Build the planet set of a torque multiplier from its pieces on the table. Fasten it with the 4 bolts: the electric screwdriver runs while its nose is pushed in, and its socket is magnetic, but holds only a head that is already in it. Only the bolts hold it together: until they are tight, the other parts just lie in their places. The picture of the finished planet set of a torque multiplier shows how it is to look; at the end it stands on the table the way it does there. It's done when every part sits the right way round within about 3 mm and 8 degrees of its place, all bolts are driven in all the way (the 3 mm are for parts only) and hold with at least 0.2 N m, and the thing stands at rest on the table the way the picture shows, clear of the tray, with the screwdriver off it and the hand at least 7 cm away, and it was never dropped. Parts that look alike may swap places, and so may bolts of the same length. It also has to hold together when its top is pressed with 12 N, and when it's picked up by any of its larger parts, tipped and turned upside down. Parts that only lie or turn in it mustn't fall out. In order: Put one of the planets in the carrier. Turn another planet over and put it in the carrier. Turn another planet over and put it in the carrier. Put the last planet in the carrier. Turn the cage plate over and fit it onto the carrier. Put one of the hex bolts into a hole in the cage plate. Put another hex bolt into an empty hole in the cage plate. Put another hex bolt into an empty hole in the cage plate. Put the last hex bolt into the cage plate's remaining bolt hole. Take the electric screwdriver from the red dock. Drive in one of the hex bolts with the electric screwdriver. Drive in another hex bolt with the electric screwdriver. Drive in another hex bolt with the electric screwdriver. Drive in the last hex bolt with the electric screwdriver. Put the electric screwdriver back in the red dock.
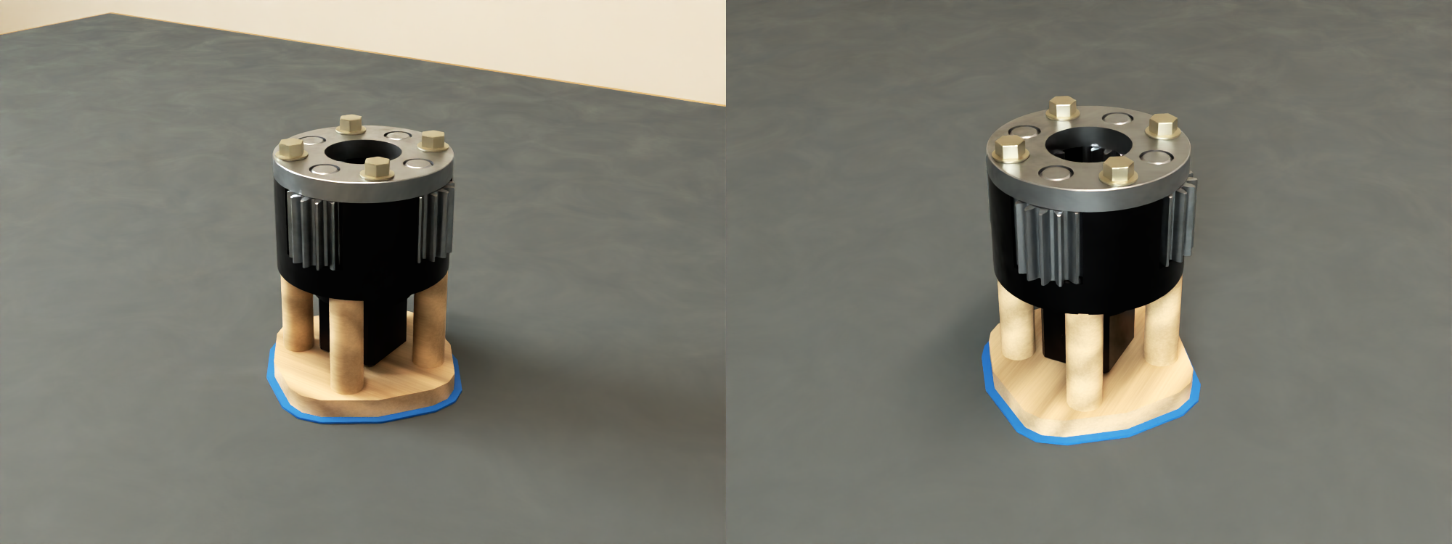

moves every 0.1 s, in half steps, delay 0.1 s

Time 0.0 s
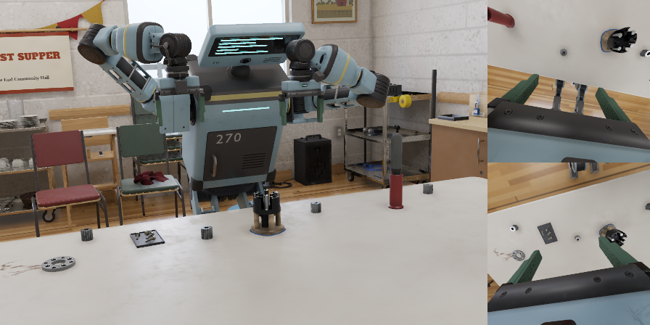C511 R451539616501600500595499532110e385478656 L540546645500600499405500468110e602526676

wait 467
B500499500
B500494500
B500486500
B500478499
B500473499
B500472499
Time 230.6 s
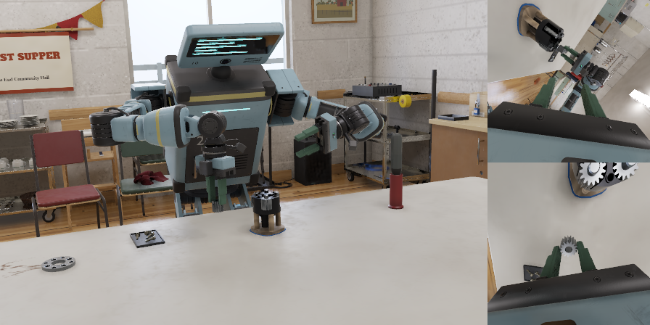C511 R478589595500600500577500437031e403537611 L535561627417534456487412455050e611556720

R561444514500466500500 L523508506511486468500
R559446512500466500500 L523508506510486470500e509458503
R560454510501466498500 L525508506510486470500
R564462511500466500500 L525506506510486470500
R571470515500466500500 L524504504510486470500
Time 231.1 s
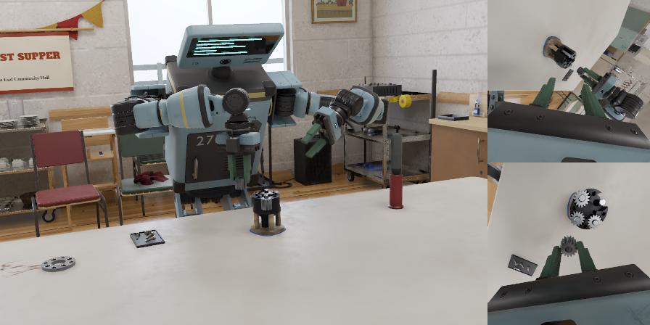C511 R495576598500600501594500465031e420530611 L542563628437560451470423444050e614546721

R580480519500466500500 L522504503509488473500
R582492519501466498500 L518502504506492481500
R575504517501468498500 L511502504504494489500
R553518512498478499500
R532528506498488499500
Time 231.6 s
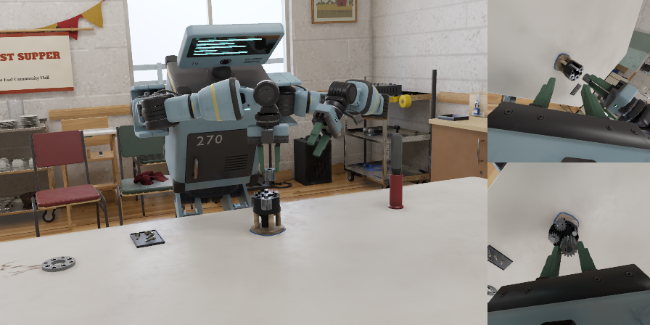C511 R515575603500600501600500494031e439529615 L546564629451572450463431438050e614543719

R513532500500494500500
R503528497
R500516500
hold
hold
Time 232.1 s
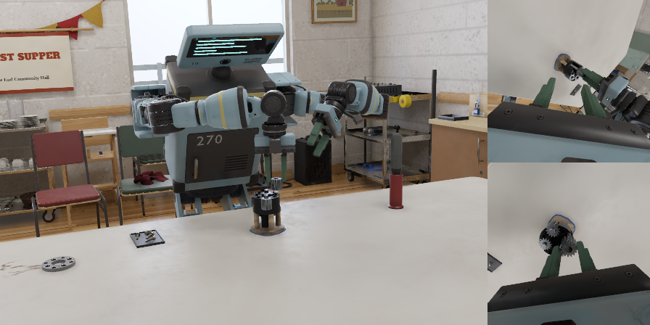C511 R517581603500600501600500497031e441532615 L546564629451572450463431438050e614543719

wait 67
R500500500
R500506500498502499500
R500512500498504499500
R500514500
R500516500500502500500
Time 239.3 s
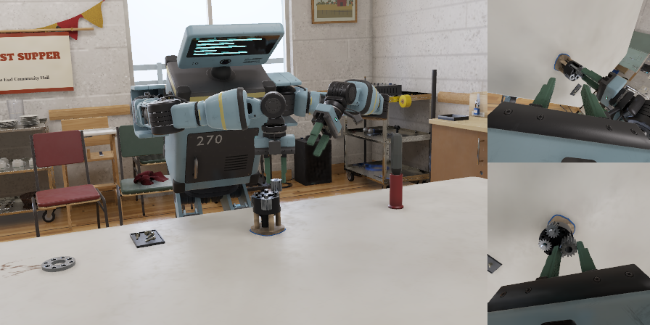C511 R517582603500600500600500495031e441533615 L546564629451572450463431438050e614543719

R500520500
R500526500
R500528500
R500528500
R500526500
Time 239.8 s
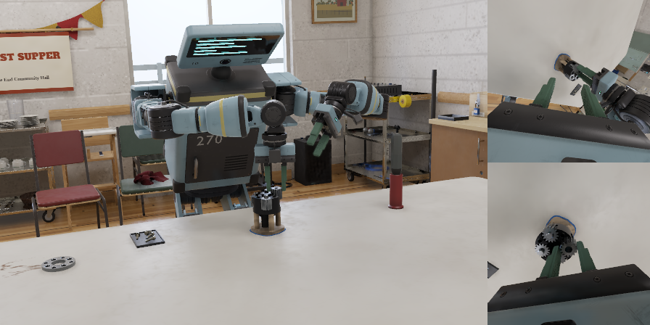C511 R517589603500600500600500494031e440537615 L546564629451572450463431438050e614543719

R500522500
hold
R500502500
hold
hold
hold
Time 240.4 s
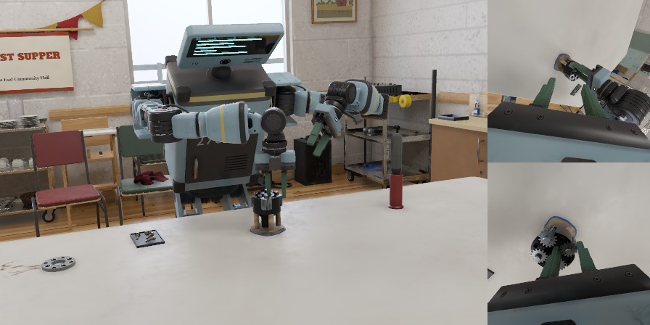C511 R517593603500600500600500494031e440539615 L546564629451572450463431438050e614543719

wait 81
R500500500500500500514
R500500500500500500509
hold
hold
R500492500
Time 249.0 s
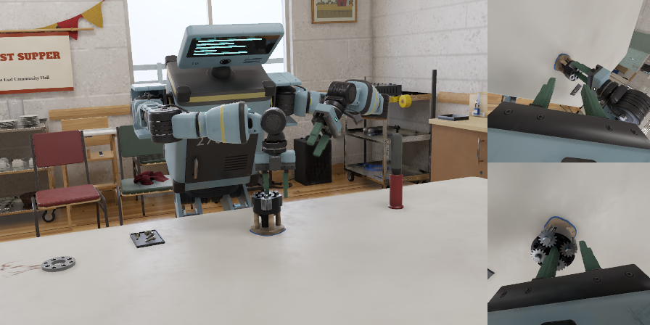C511 R517593603500600500600500494040e440539615 L546564629451572450463431438050e614543719

R500474500
R487458496500502500505
R460456487500506500500
R432468477500510500510
R413490469500512500500
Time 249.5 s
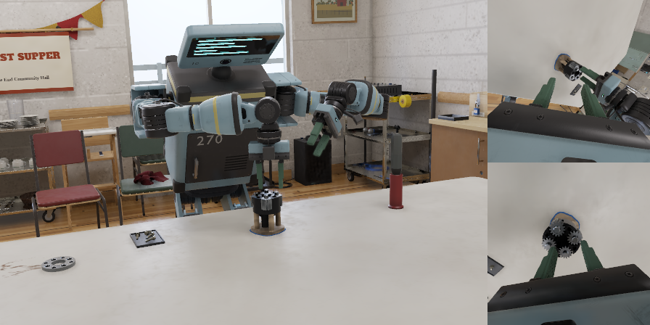C511 R508584600500600500599500490053e432534613 L546564629451572450463431438050e614543719

R407508464500514500508e410500485
R405514464502514501500
R405512464502514501508
R403514467500514500500
R403512467499514502508
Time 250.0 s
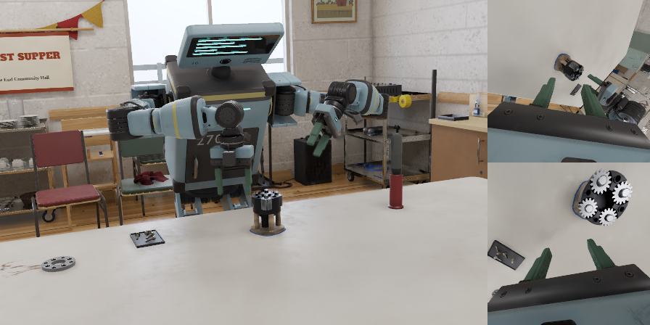C511 R482586590501600500597499477069e407536610 L546564629451572450463431438050e614543719

R404512466501514503500
R407514464502514501507
R407516464500514500500
R404514466500514500508
R401512467500514500500e431498523
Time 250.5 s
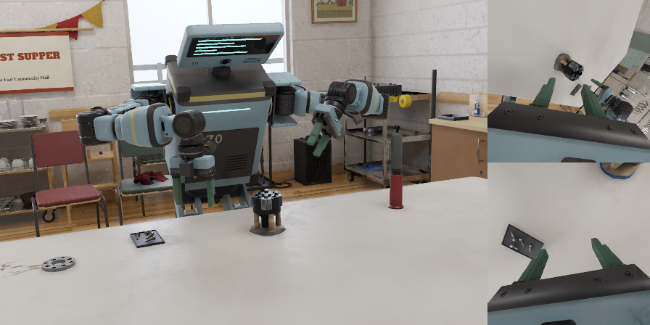C511 R455590580500600500593500464092e386538615 L546564629451572450463431438050e614543719

R403512467500514500508
R403512467499514502500
R405512468499514502508
R407512469500514500500
R408512467500514500500
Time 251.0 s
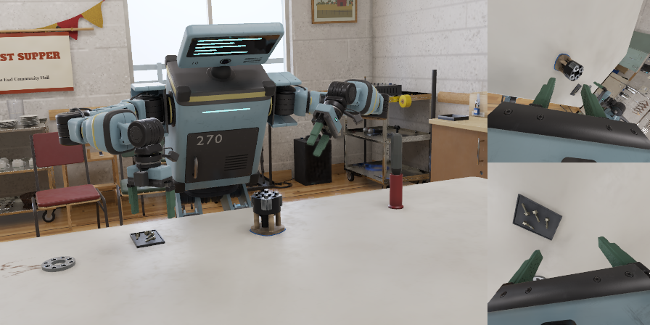C511 R429594572500600500587500452108e370538622 L546564629451572450463431438050e614543719

R402514465500514500500
R400514464500514500500e467496523
R400516464499514502500
R404514466499514502500
R405514468500514500500
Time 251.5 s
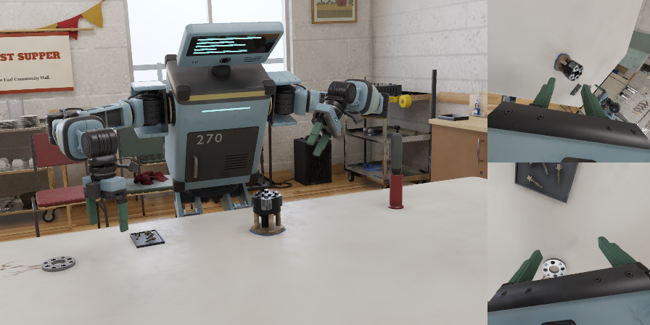C511 R402598562500600501580500440108e362539628 L546564629451572450463431438050e614542720

R406512466500514500500
R409514469499514502500
R418520473499514502500
R436534476499510502500
R460542482
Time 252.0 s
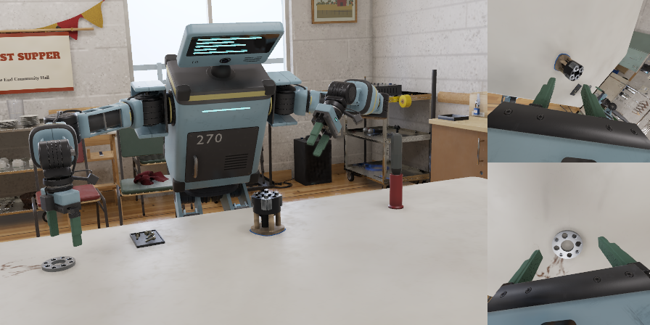C511 R379603554500600501572501431108e361541628 L546564629451572450463431438050e614542720

R482542490498502499500
R497530497
hold
R502502501
hold
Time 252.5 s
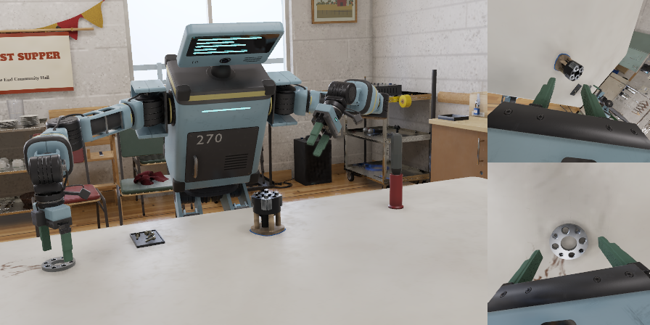C511 R376610552500600500571500430108e362543628 L546564629451572450463431438050e614542720

hold
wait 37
R500504500
R498516499
R498528499
R498528499
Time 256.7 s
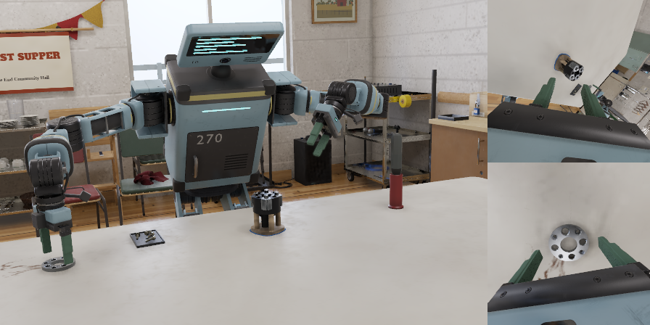C511 R376613552500600500571500430108e363545628 L546564629451572450463431438050e614542720

R500522500
R499512502
hold
R500500500
R500500500500500500460
R500500500500500500460
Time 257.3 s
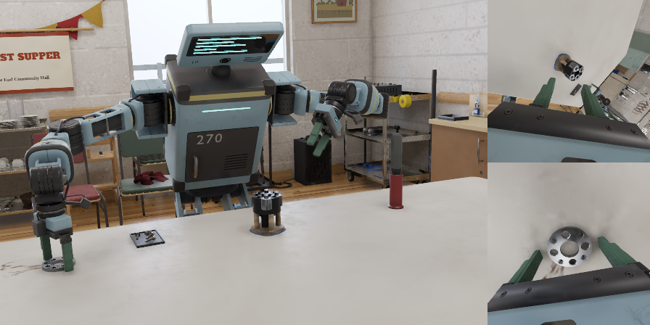C511 R376616552500600500571500430108e363546628 L546564629451572450463431438050e614542720

R500500500500500500460
R500500500500500500460
R500500500500500500490
R500500500500500500490
R500500500500500500490
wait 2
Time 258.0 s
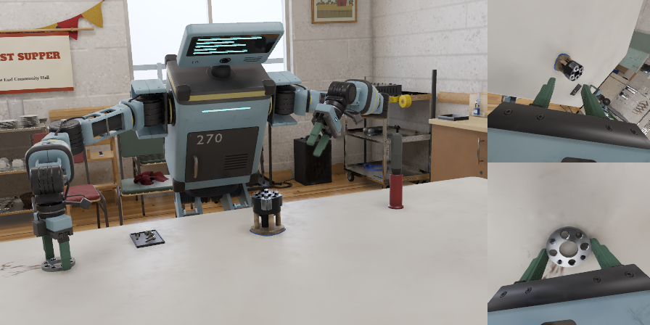C511 R376616552500600500571500430080e363546627 L546564629451572450463431438050e614542720

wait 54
R500496500 L500500500500500500505
R502480501 L494500498501502503500
R508460503 L491498497500504506507
R532448513503500491500 L485498495497504509500
R559448526508502482500 L479498495496506513507
R580454539511502474500e486484510 L475498494494508517500
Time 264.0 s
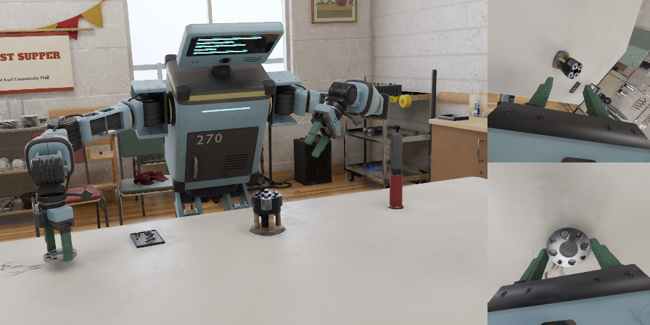C511 R381608554505600502571498430080e361543629 L543564628446568451465429439065e613544718

R590462547512502470500 L473498491494508519508
R593466550513502468500 L472498490495508521500
R593470550513502467500 L471496492495508521508
R592466546513502467500 L471494492493508521500
R593464544513500467500 L471494492493508521507
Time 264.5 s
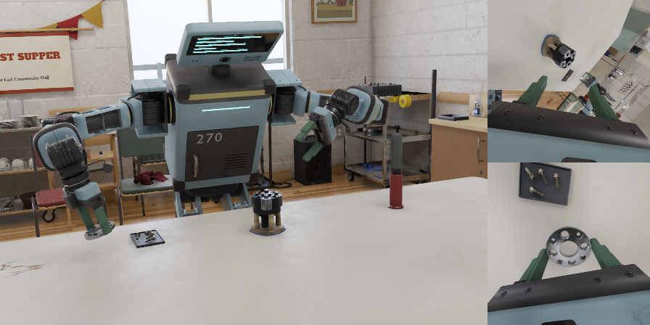C511 R405598567533594512567486428080e357542632 L535563626430554453475420446081e612549717

R596464547513500467500e495500503 L471496492493508521500
R596466547513502468500 L473496493496508520508
R595462549513502468500 L472496495495508521500
R593460548513502467500 L472494495493508521506
R593462548513502467500 L472496495493508521500
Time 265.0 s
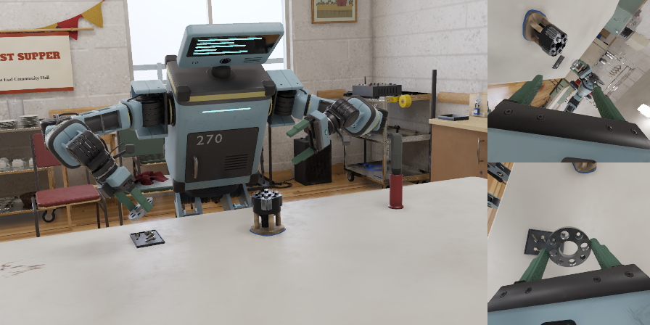C511 R429589579556580521562476425080e356543633 L528562624419538456486414451096e610556714

R592460548513502467500 L472494495493510521500
R592460548513502467500e505510497 L473494493496510520500
R592460548513502467500 L473494493496508520500
R593462548513502467500 L473494493493508521500
R592464548513502467500 L473496493495508521500
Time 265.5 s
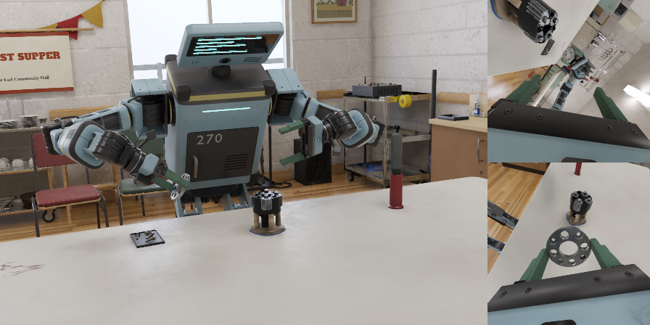C511 R456577594579554529551468420080e358548632 L520560622409517462501410457102e604568710

R594460546513502467500 L475494494496508520500
R592458546513502467500e526524486 L478494497494506517500
R592458548513502468500 L479496495496504513500
R590460547513502468500 L477498494497504508500
R586462546513502467500 L473500491499502504500
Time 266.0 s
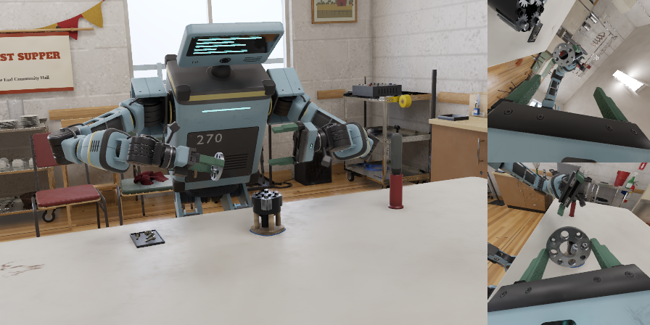C511 R481566607591524533540464415080e366556628 L513559621405501467513409461102e598576705

R584464545513502468500 L472502490e492500480
R574472538508502475500 L473500491
R564480530506502483500 L475500494
R551490519e537512485 L477500492
R536498512 L483500494
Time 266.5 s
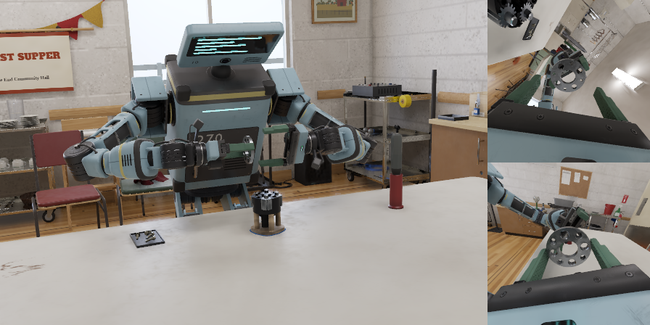C511 R501559617595500532530464412080e378565624 L506559618405500468513409461102e595577700

R517500506 L492500497
R506500502
hold
R500498500
R500498500501500498500
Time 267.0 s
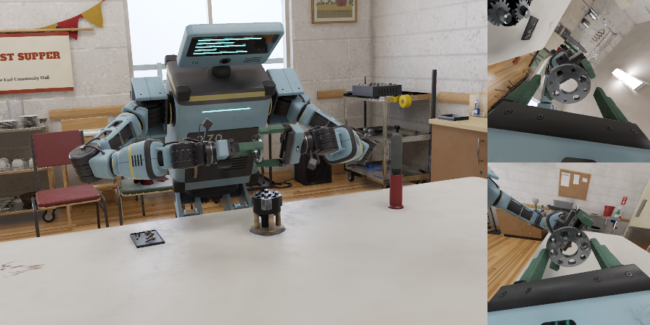C511 R505559618595500532530464412080e380565623 L504559618405500468513409461102e595577700

hold
hold
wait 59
L498500499
hold
L498500499500500500460
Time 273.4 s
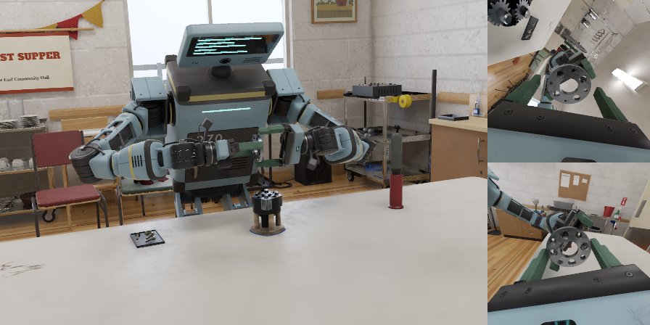C511 R505559618595500532530464412080e380565623 L504559618405500468513409461102e595577700

L498500499500500500460
L500500500500500500460
L500500500500500500460
L500500500500500500490
L500500500500500500490
L500500500500500500490
hold
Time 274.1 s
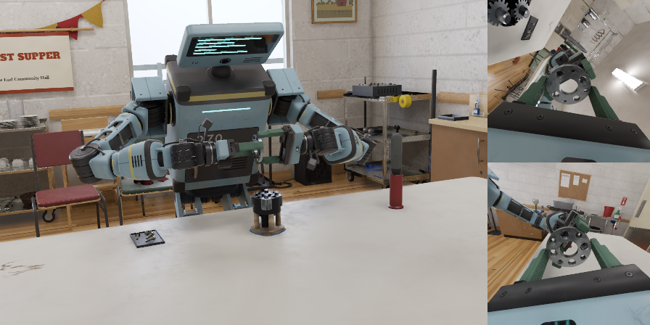C511 R505559618595500532530464412080e380565623 L504559617405500468513409461080e595577699

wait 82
R500500500500500500522
hold
hold
hold
R494500500 L502500501500500500500
R477500494 L511504498501500498500
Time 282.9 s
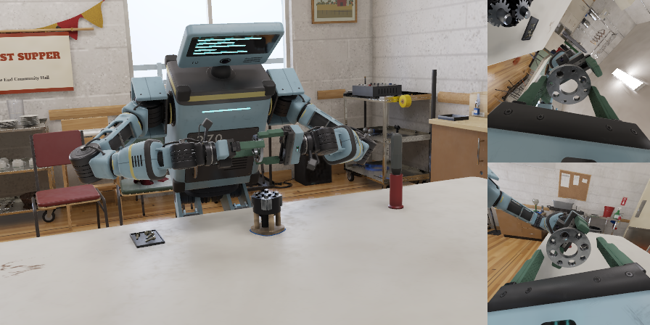C511 R505559618595500532530464412102e379565624 L504559617405500468513409461080e595577699

R458502486499500502496 L516508495503500492500
R441510480498500506500 L508510494506500481500
R434518478496500513486 L500512494510500472500
R441526480492500523500 L501512492511500468500
R451530482490500530489e466442501 L501514492511500468500
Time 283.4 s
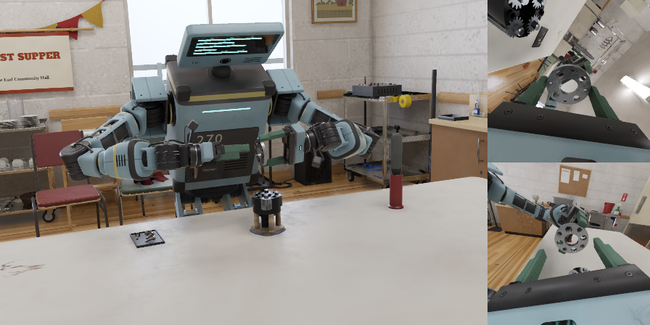C511 R491562613595508532532464412087e368560628 L506562616407518469498410456080e599566696

R453532482490500535500 L503516491511500466500
R451534482490500537490 L503516491511500466500
R451534483488500536500 L501514490511500466500e496442467
R449532481489500534489 L500516487511500466500
R449532481489500534500 L500516487511500468500
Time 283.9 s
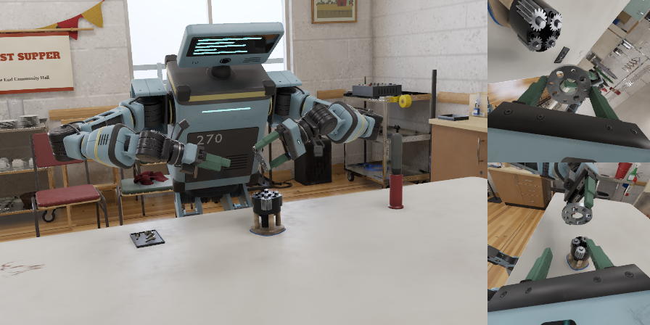C511 R478571608587541529543467416059e362547629 L506567613418550472470421447080e598551687

R450534479489500534489 L502516488511500468500
R451534482489500534500 L504514489511500466500
R451536483490502537489 L504514489511500466500
R451534482490502535500 L502514488511500466500
R451532482489500534490 L504514489510500465500
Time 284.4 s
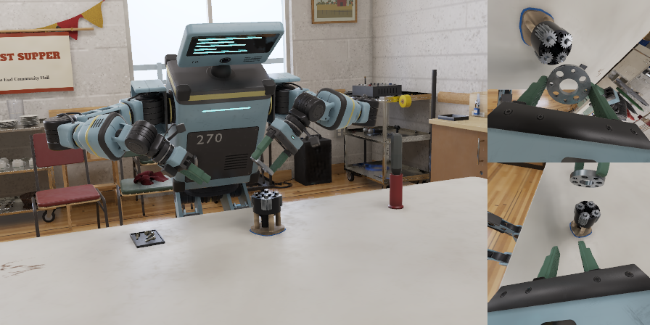C511 R464581603568569523552475419033e360541629 L507571610439576480447441439080e591540676

R449532481489500534500 L503514491510500465500
R448530480489500534500 L503514491511500468500e460458463
R448530480488500536500 L503514491511500466500
R448530480488502536500e506482496 L505512491511500466500
R448528480490502535500 L505510491511500466500
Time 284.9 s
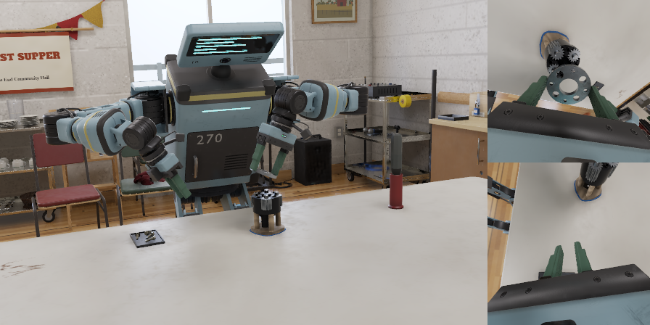C511 R450589597542590514559485421023e360537629 L508576607467594489432468434080e580529666

R448528480490500535503 L507510492511500468500
R448530480489500534500 L506512494511500468500
R449526481489500534496 L504512493510500470500
R455526485489500532500 L501516492505500479500
R463530490490500528500 L499524491502500488500
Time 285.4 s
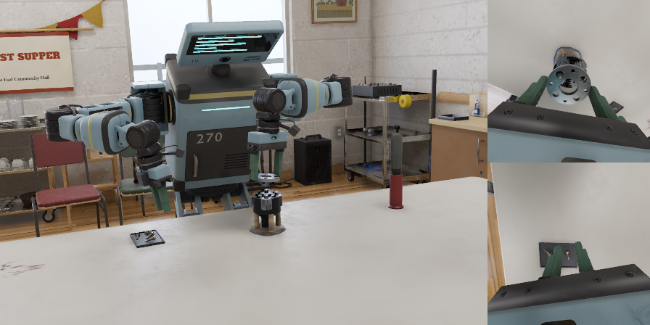C511 R435597592511599504561496421020e362536627 L509580605496600499427496432080e566524659

R473540493494500517500 L500532494502500494500
R481550494497500508500 L501530498
R489548496e501510498 L500516500
R496536499 L500502500
R500516500
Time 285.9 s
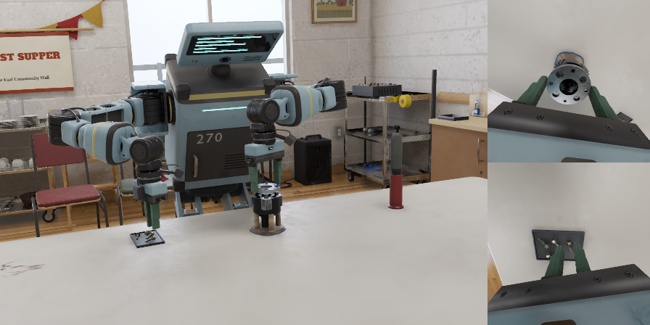C511 R430609590500600500562500421020e363539626 L509587603500600500427500432080e565528658

hold
hold
hold
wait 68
L498504499
L498508499
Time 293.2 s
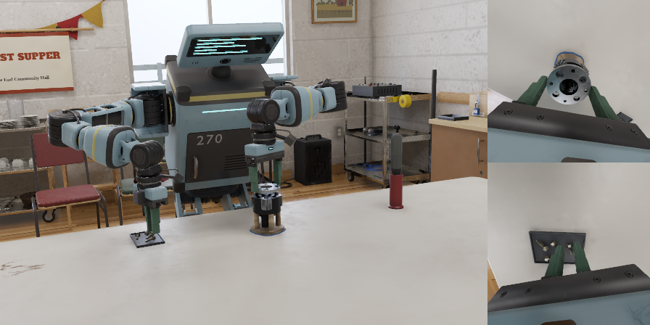C511 R430610590500600500562500421020e363539626 L509586603500600500427500432080e564528658

L500512500
L500512500
L500510500
L500510500
hold
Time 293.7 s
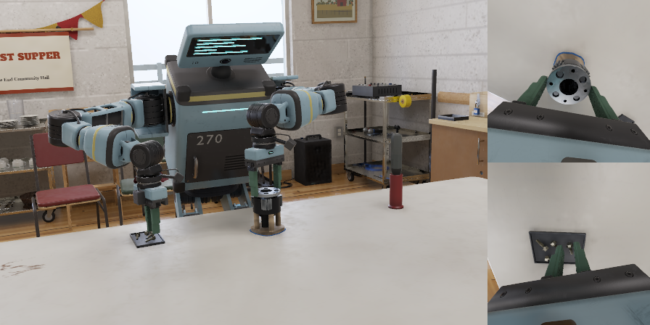C511 R430610590500600500562500421020e363539626 L509589603500600500427500432080e564529657

hold
hold
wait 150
R500504500 L500500500500500500516
R502514501
R501520503
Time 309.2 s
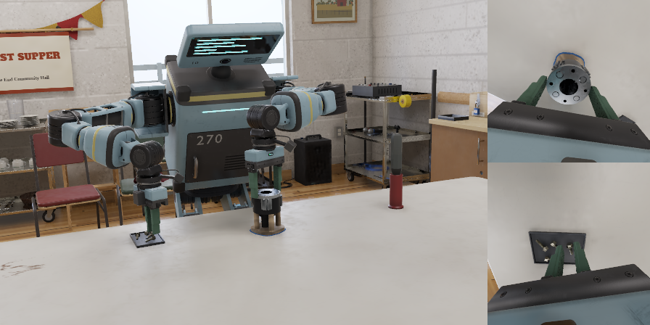C511 R430611590500600500562500421020e363539626 L509590603500600500427500432088e564530657

R500518500
R500514500
R500512500
R500510500
hold
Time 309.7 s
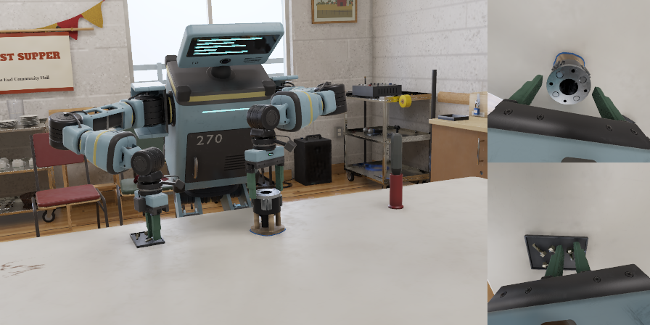C511 R430615590500600500562500421020e364541626 L509590603500600500427500432096e564530657

hold
R500500500500500500480
hold
hold
hold
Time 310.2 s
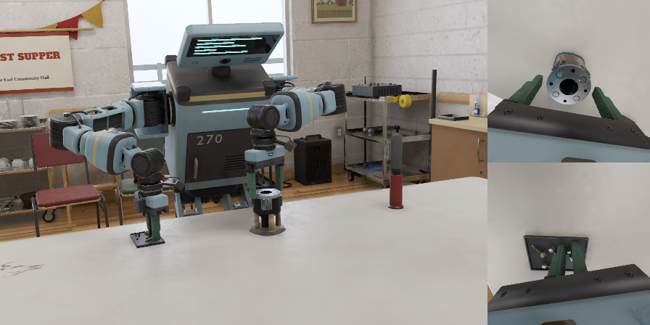C511 R430615590500600500562500421013e364541626 L509590603500600500427500432096e564530657

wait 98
R502486501 L501486503
R504468499 L503466505
R516458501506500496500 L519456519499496504500
R536460506513498487500 L541458541497488508500e566474537
R559462507520498479500 L559466556496482511500
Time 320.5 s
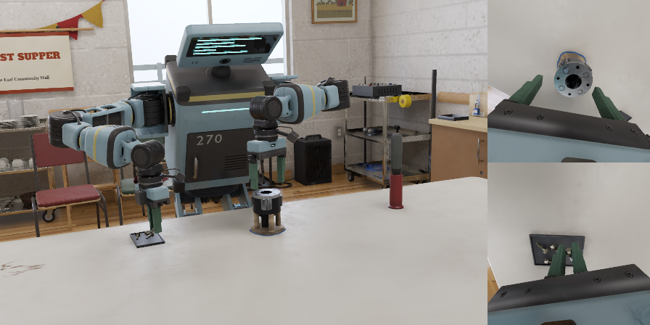C511 R434608591505600505562501422013e365538625 L514582608498600498430497429096e572525662

R573468508523498476500 L569476565497480514500
R576476511525498475500 L574482569499480515500
R575472508524498472500 L573474567497480514500
R573470508524498472500 L572476569500480513500
R573470508526496473500 L571478570500480513500e573498596
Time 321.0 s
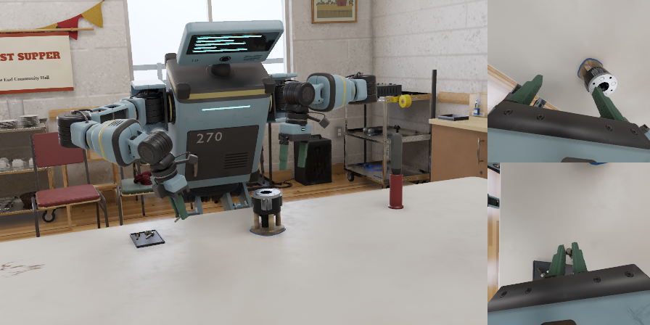C511 R455599593528592528564503423013e375540620 L533575626485599493446486417096e597525683

R575472508526496473500 L572480569499480515500
R578472507524498472500 L571478570499480515500
R577472509523498474500 L571480570502480513500
R575470508524498472500 L572476569502480513500
R576468507526498473500 L574476569501480515500
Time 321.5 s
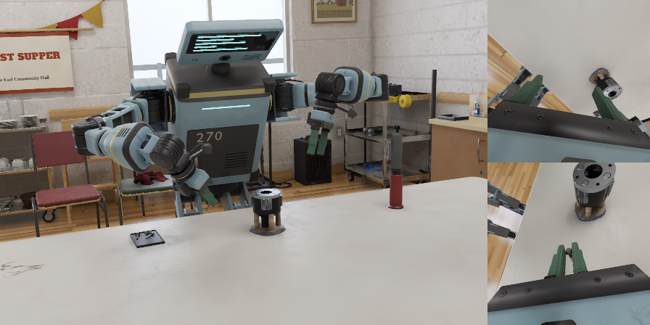C511 R474591595546575547567504426013e385545616 L551569644475596489463480409096e610526707

R576468507525498475500 L573476567503482516500
R578466507523498474500e555524487 L571476566503482516500
R573466508524498472500 L569476565503482516500e502514606
R571466507526498473500 L571476566504482514500
R572464505524498472500 L573478565504480514500
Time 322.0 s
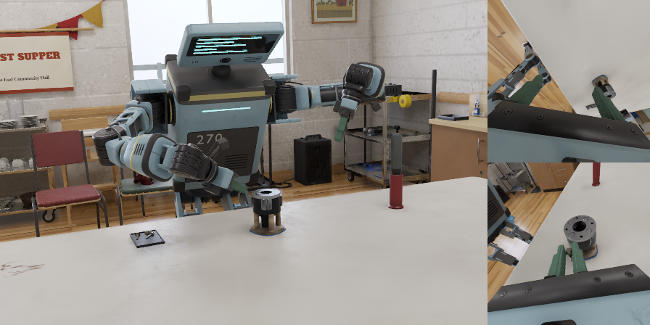C511 R494582597561548563570505429013e401552613 L571562662463592485484478404096e615530739

R570474507525498475500 L578488562505480516500e484518585
R566472503523498474500 L587486555504480518494
R556486504519498481500 L592492535506480519500
R546500503513500487500 L594502510506478519493
R532518500 L593512487508478520500
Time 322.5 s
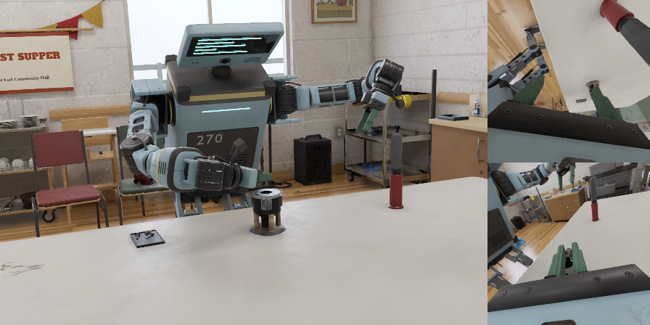C511 R513576599567518572573504431013e423559615 L598559676450584480509482402083e611533760

R521528501501500498500 L591518467508480520493
R513522500 L586522453507482517500
R504510499 L580526443507484517500
R500502500 L575526441508484515500e512494413
Re496498499 L572528442508486515500
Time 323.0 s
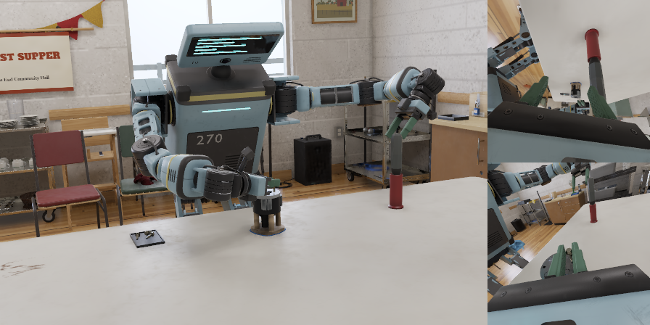C511 R516580599567517572573503431013e428560616 L619564665440576476526491404076e614533748

L561532445506486513500e504498406
Re494506498 L535536446507488511503
L510524453504492508500e496500442
L485524470503496503496
L479506482
